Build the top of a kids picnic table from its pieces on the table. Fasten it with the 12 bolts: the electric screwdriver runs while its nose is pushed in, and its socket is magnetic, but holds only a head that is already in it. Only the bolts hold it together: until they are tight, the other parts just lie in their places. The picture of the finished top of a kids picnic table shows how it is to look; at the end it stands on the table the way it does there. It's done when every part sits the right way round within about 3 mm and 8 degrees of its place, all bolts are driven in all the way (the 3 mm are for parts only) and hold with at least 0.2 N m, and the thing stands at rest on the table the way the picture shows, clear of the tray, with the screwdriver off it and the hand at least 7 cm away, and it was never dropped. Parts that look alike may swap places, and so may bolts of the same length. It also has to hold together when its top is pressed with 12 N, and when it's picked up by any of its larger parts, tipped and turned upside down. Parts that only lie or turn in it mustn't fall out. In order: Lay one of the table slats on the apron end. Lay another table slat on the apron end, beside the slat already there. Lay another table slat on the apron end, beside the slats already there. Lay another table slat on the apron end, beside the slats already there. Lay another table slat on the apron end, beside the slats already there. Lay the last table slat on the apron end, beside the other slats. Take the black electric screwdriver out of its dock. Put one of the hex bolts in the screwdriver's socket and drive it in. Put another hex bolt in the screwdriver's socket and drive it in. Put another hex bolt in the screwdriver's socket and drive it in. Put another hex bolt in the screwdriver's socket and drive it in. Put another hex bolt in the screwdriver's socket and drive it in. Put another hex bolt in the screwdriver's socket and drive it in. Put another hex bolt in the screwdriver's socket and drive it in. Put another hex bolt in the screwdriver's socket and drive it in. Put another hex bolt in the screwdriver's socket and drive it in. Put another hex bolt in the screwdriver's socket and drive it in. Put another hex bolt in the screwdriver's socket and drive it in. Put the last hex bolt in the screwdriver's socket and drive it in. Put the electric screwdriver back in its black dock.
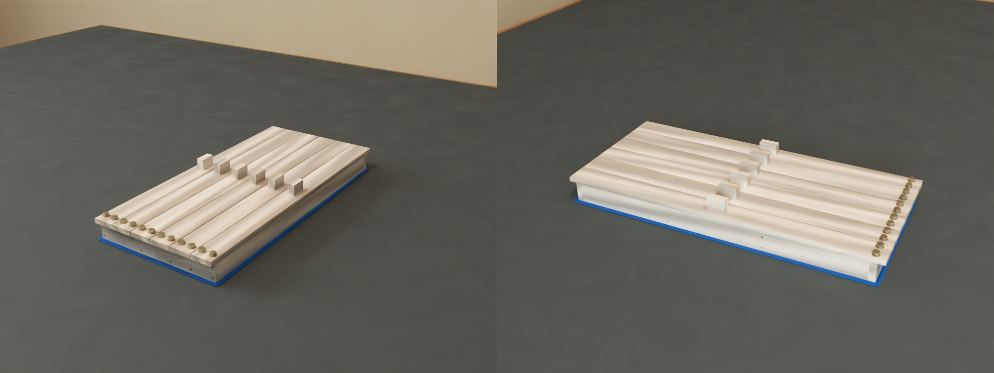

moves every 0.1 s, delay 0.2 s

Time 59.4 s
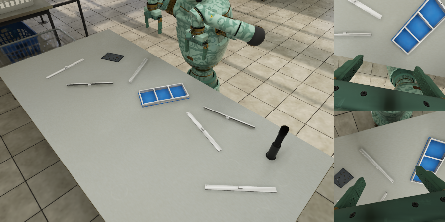C545 R478668596501600500568499427110e442621658 L536668522502600502432500574110e604635508

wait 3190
L500500500500500500460
L501502498500500500460
L502506494500501500460
R501499501 L503514486500502500464
L505521477500503500500
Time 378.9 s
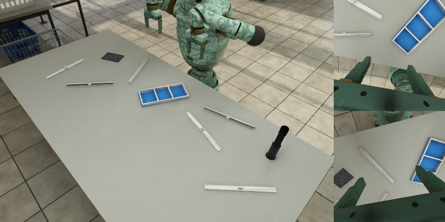C545 R478668596502600500568499427110e442622658 L536669522502600502433500574069e604635508

L506527471500503500500
L506530468500503500500
L505531466499504500500
L505533465499504500500
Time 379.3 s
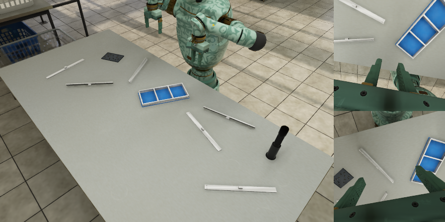C545 R478668596502600500568499427110e442621658 L538679511503600503436500577033e608644506

L506534465500504500500
L507535463500504501500
L507534464499504501500
L506532465499504500500
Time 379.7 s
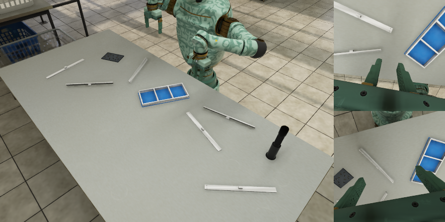C545 R478668596502600500568499427110e442621658 L540691498503600503440500580033e610651506

L506531465499504500500
L505533464499505501500
L505534464499505501500
L506535464499504500500
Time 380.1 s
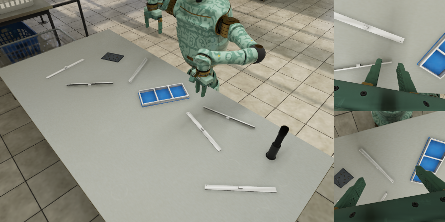C545 R478668596501600500568499427110e442621658 L543706482503600503445500583033e610658505

L505535464499504500500
L504535465499504501500
L504534469498504501500
L504532476498503501500
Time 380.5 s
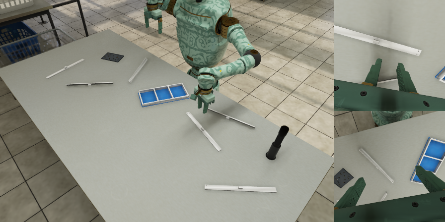C545 R478668596501600500568499427110e442621658 L545721467504600503450499587033e606665505

L502527484
L500520492
L499514497
L500509500
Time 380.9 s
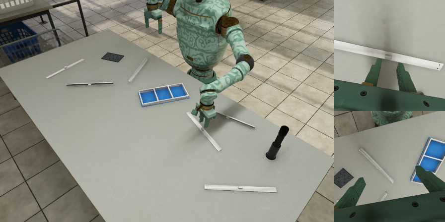C545 R478668596501600500568499427110e442621658 L547735456503600502454499589033e599672505

L500504500
hold
L499500501
hold
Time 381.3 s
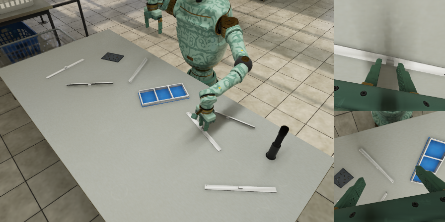C545 R478668596501600500568499427110e442621658 L546739456503600501454500589033e598674505

hold
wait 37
L501501500
L500502501
L500504501
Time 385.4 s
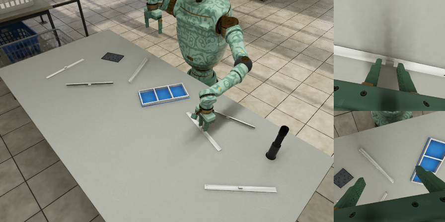C545 R478668596502600500568499427110e442621658 L546739456503600501454500589033e598674505

L500507501
L501507501
L500504501
L500502501
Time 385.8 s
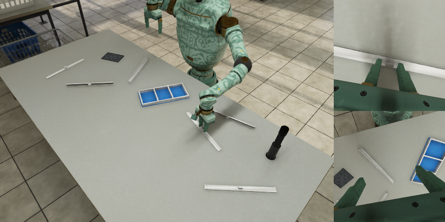C545 R478668596502600500568499427110e442621658 L546742456503600501454500589033e598675505

hold
hold
L501499500500501499466
hold
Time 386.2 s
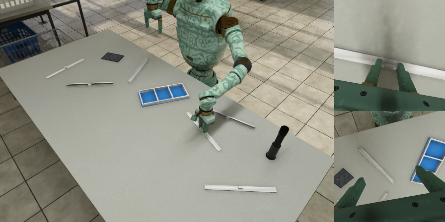C545 R478668596502600500568499427110e442621658 L546743456503600501454500589033e598675506

L500499501500500500500
hold
hold
hold
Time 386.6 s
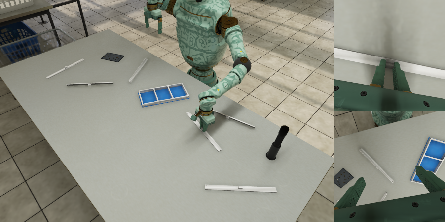C545 R478668596502600500568499427110e442621658 L546743456503600501455500589017e597675506

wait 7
L500499500
L500496500
L500491500
L499483501
L498476503500498500500
L494476508500495500500
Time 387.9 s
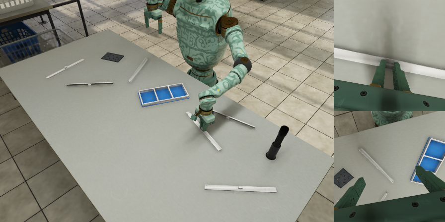C545 R478668596502600500568499427110e442621658 L546741456503600501455500589017e598675505

L489480514500491500500
L480487523501485500500
L472492530501480500500
L470496534501478500500
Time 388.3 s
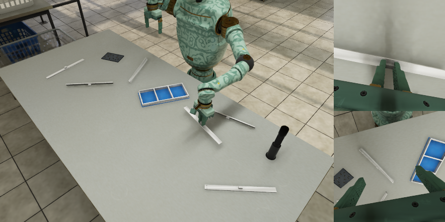C545 R478668596502600500568499427110e442621658 L542732460503600501446501584017e599670505

L471498536500477500500
L471498537500476500500
L469498539501476500500e484494499
L468498539501476500500
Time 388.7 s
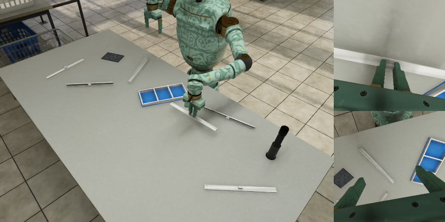C545 R478668596502600500568499427110e442621658 L530730475503600502421501562017e595669504

L468498537501477500500
L468498537501476501500
L469499538500475501500
L470498538500476500500
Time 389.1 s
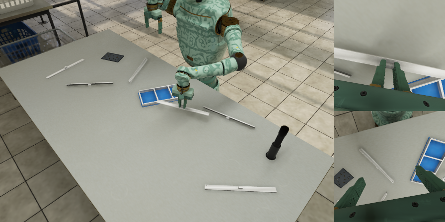C545 R478668596501600500568499427110e442621658 L518730489502600503406501535017e588668504

L471499537500478500500
L472500535500478500500
L474502532500479501500
L481504524500485501500
